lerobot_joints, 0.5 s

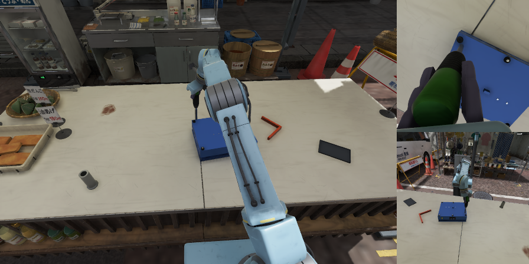R joints -15 59 -21 48 14 74 108, 787 140 270, 24 23 -94, 71 -70 1, 30. Torso joints 566. Base. Camera 21 180 794, 69 -4 -72, -6 -100 0
{"j1.pos": -15.3, "j2.pos": 59.1, "j3.pos": -21.1, "j4.pos": 47.6, "j5.pos": 14.3, "j6.pos": 73.6, "j7.pos": 107.9, "grip.pos": 42, "t1.pos": 565.6, "forward.pos": 0.0, "left.pos": 0.0, "turn_left.pos": 0.0}

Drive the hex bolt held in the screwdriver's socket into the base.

{"j1.pos": -15.9, "j2.pos": 60.1, "j3.pos": -21.6, "j4.pos": 45.6, "j5.pos": 13.6, "j6.pos": 74.6, "j7.pos": 108.8, "grip.pos": 0, "t1.pos": 565.6, "forward.pos": 0.0, "left.pos": 0.0, "turn_left.pos": 0.0}
